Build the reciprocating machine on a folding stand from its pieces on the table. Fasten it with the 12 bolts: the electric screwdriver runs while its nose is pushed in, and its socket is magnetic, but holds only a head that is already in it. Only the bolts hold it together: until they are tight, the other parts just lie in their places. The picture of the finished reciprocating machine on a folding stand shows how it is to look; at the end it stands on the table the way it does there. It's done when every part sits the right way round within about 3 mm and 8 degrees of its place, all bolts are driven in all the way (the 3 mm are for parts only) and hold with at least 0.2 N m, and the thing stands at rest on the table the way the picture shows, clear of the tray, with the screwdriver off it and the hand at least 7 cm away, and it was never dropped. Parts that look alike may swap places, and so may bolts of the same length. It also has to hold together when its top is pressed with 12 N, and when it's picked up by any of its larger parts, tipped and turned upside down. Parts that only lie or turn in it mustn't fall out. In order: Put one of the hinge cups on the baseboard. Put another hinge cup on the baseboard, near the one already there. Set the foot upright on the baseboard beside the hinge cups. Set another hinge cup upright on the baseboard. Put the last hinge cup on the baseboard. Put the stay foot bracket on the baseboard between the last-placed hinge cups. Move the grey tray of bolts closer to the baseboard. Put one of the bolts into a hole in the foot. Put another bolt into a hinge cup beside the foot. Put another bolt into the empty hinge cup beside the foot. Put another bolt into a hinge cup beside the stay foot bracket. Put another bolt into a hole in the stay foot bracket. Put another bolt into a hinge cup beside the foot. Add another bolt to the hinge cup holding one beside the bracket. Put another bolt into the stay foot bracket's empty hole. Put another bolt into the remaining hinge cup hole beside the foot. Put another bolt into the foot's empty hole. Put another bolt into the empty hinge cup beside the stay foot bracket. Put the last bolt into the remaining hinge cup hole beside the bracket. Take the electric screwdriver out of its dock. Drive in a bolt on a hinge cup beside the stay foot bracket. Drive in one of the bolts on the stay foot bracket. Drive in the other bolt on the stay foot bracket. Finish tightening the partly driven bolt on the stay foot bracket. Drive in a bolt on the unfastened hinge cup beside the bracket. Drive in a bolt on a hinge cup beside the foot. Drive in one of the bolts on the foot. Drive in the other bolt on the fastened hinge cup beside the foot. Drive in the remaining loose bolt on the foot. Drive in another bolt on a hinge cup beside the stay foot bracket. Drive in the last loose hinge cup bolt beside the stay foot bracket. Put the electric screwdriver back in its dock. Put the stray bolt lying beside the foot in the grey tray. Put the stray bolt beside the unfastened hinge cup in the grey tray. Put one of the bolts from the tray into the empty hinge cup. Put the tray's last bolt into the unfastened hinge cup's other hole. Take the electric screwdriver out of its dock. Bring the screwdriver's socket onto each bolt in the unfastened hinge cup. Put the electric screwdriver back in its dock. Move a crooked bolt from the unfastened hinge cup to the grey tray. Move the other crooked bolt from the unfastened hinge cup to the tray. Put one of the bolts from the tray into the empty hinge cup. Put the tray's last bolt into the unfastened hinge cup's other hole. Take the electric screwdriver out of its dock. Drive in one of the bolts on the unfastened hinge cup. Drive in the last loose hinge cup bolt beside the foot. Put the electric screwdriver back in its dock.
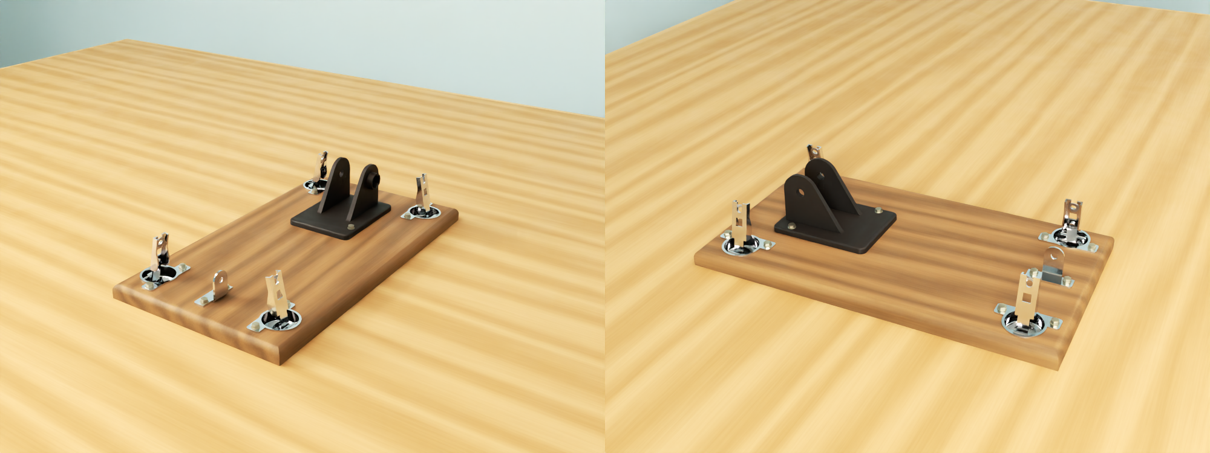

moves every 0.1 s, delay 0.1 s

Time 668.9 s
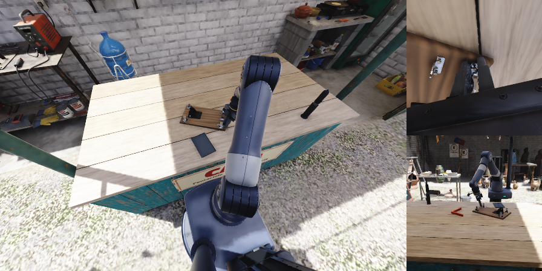C556 R535672389473595485548500412013e539556340

R500492499
R501490500
R501488500
R500486499
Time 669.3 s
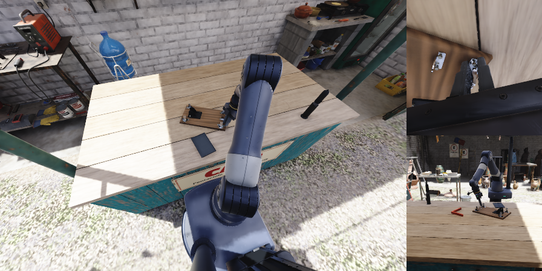C556 R535669389473595485548500412013e539554339

R500483499
R506479500500501500500
R514475501500502500500
R522473502500507500500
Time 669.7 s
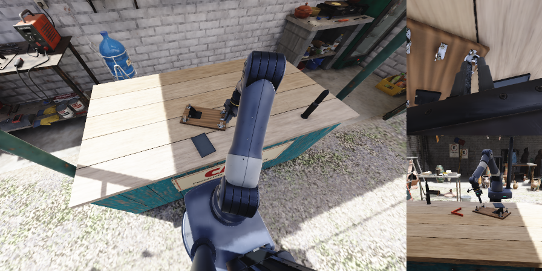C556 R536662389473595485547500412013e539550335

R529474502500514500500
R531475502500518500500
R529479502500518500540
R526483502500518500540
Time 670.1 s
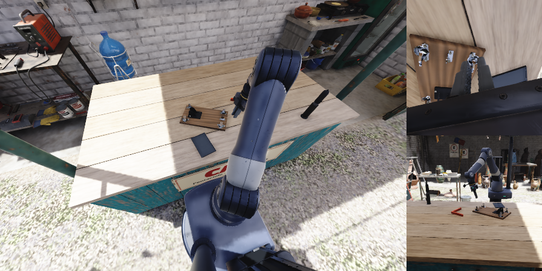C556 R548651390471595491530500405013e544546330

R524484501500518500539
R523484501500519500500
R523485502500519500500
R522487502500518500500
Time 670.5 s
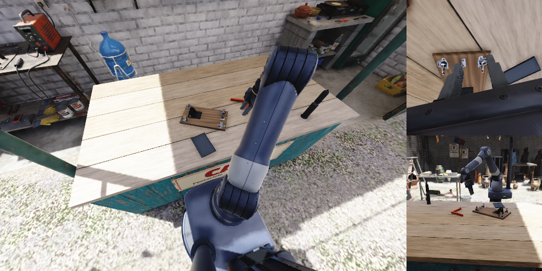C556 R558644391469595499503500400044e548544325

R522487502500518500500
R523486502500519499500
R523486502500519499500
R522487502500519500500
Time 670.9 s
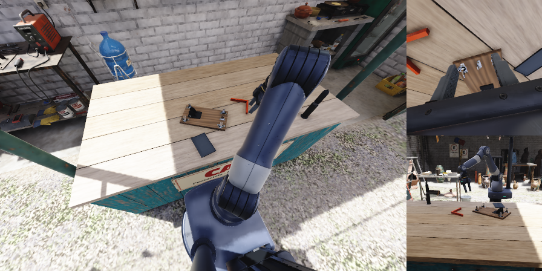C556 R568638392471595507475500403056e551542321

R521488502500519500500
R522488502500519500500
R522488502500518500500
R521488502500518500500
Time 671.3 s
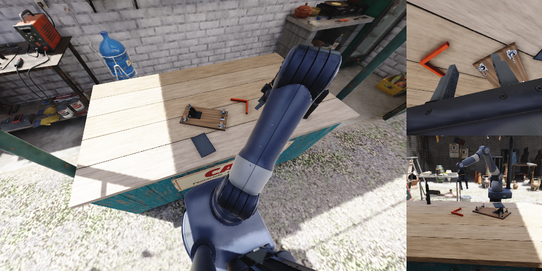C556 R578633393474595515448499415056e554541318

R521488502500519500500
R521488502500519500500
R520489502500518499500
R520488502500518499500
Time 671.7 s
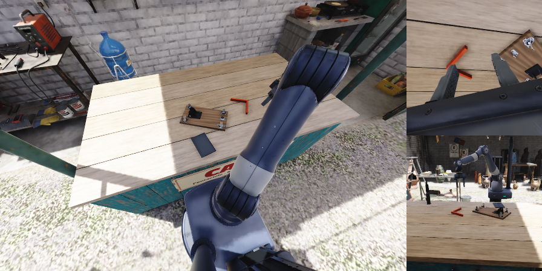C556 R587628394479595521426499433056e556541316

R519489501500518500500
R520489501500519500500
R520489502500519500500
R520489502500518500500
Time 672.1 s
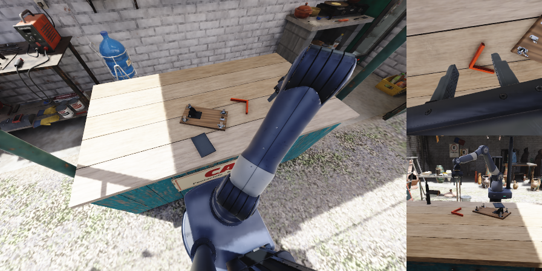C556 R596623395486596526410499456056e557540315

R520489502500519500500
R519490502500519499500
R519490502500518499500
R520489502500518500500
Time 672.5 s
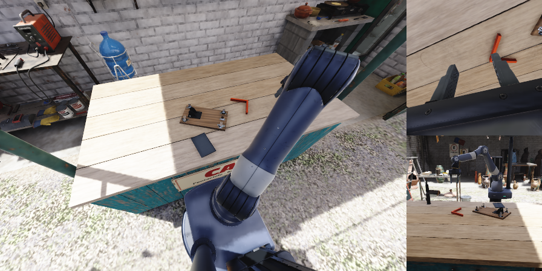C556 R604618396494596529401499483056e558541314

R520489501501519500500
R519489501501518499500
R519489502500519500500
R519491502500518500500
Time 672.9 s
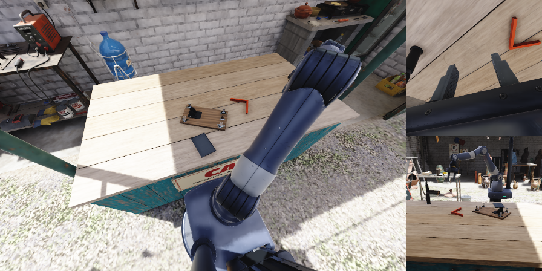C556 R613614397503596529401500512056e560542315

R520491502500519500500
R519490501500518499500
R517491501500516499500
R514492501500514500500
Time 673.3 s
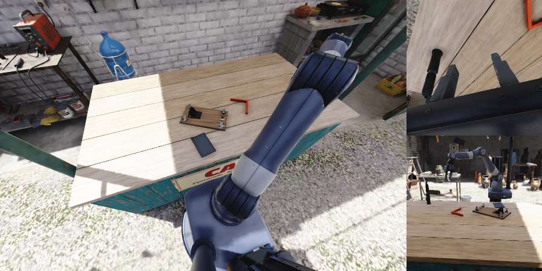C556 R622610398511596527408500539056e562544317

R512493501500512500500
R509495501500509500500
R506497501500506500500
R503497500500504500500
